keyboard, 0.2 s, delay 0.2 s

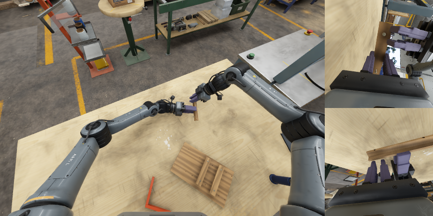R 192 603 354, -45 89 5, -12 0 -99, 14. L 198 628 291, 99 13 -4, 13 -99 0, 28. Base. Head 0 64. Camera 716, 0 90 44, 100 0 0

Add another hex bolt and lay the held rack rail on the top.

R> d1 r11 w3 i1 q5 l2 L> a8 f1 s6 j3 x27
